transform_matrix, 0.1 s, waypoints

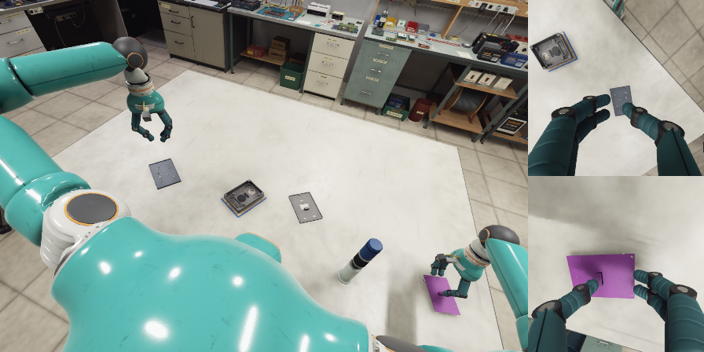R 435 -544 800, -12 -4 -99, 95 27 -12, 48, tips 0 -33 145, 12 32 147, -12 32 146. L 380 420 1052, 0 0 -100, -64 77 0, 16, tips 0 17 145, 12 -16 147, -12 -16 147. Base. Camera -32 -62 1530, 64 20 -74, 38 -92 8
right matrix: -0.273 0.955 -0.118 0.435 0.962 0.271 -0.035 -0.544 -0.001 -0.123 -0.992 0.800; gripper: 0.048; thumb: 0.000 -0.033 0.145; index: 0.012 0.032 0.147; middle: -0.012 0.032 0.146
left matrix: -0.768 -0.641 0.000 0.380 -0.641 0.768 0.002 0.420 -0.001 0.001 -1.000 1.052; gripper: 0.016; thumb: 0.000 0.017 0.145; index: 0.012 -0.016 0.147; middle: -0.012 -0.016 0.147
base: 0.000 0.000 0.000

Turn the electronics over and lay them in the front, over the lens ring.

right matrix: -0.259 0.959 -0.114 0.435 0.966 0.257 -0.034 -0.544 -0.004 -0.119 -0.993 0.790; thumb: 0.000 -0.032 0.145; index: 0.012 0.031 0.147; middle: -0.012 0.031 0.146
left matrix: -0.770 -0.638 0.004 0.380 -0.638 0.770 0.003 0.420 -0.005 0.000 -1.000 1.052; thumb: 0.000 0.017 0.146
